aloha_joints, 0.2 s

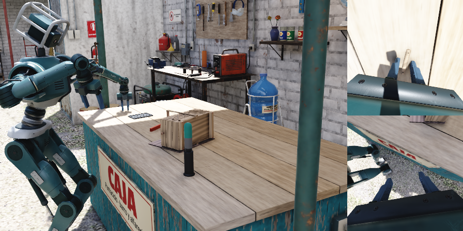R joints 74 79 -53 113 -73 94 -34, 391 -325 275, 11 32 -94, 94 -34 -1, 70. L joints 85 83 -125 45 -59 62 60, 278 741 16, 0 0 -100, 96 27 0, 28. Torso joints 357. Base. Camera 883 -1831 599, -9 97 -24, 100 9 -3
[1.481, 1.451, -2.187, 0.785, -1.036, 1.084, 1.046, 0.25, 1.291, 1.384, -0.927, 1.974, -1.266, 1.643, -0.586, 0.64, 0.357, 0.000, 0.000, 0.000]

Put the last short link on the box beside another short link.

[1.458, 1.439, -2.190, 0.772, -1.010, 1.072, 1.034, 0.25, 1.291, 1.384, -0.927, 1.974, -1.267, 1.643, -0.586, 0.64, 0.357, 0.000, 0.000, 0.000]
